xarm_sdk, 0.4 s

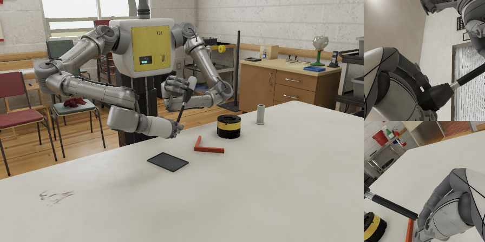R 608 -182 180, -48 78 -40, 87 48 -10, 0, tips 19 45 122, 20 56 124, 7 49 67, -11 46 60. L 572 -103 295, 98 19 -2, -17 81 -57, 27, tips 15 -26 134, 25 -70 135, 6 -69 135, -11 -69 131. Base. Camera 1480 -739 583, -78 52 -35, 56 83 -2
right.set_servo_cartesian([608.2, -182.0, 180.2, -165.8, -65.4, 106.2])
right.set_gripper_position(0)
right.move_thumb(18.7, 44.7, 122.4)
right.move_index(19.8, 55.8, 123.6)
right.move_middle(6.9, 48.8, 67.5)
right.move_ring(-11.0, 46.3, 60.1)
left.set_servo_cartesian([572.1, -102.9, 294.7, -91.9, 55.4, -80.4])
left.set_gripper_position(223)
left.move_thumb(14.6, -26.2, 133.7)
left.move_index(25.1, -69.7, 135.0)
left.move_middle(6.0, -69.5, 135.1)
left.move_ring(-10.9, -68.8, 131.4)
base.move(0.0, 0.0, 0.0)

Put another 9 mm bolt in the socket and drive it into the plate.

right.set_servo_cartesian([608.1, -182.1, 180.2, -166.0, -65.3, 106.4])
right.move_thumb(18.7, 53.8, 117.5)
right.move_index(20.7, 50.5, 121.3)
right.move_middle(6.9, 48.0, 67.6)
right.move_ring(-11.0, 45.7, 60.2)
left.set_servo_cartesian([570.4, -102.8, 294.4, -91.9, 55.4, -80.4])
left.set_gripper_position(101)
left.move_thumb(7.6, -57.1, 123.5)
left.move_index(23.6, -56.2, 130.5)
left.move_middle(6.1, -61.2, 132.0)
left.move_ring(-10.9, -64.5, 130.3)
base.move(0.0, 0.2, 0.0)
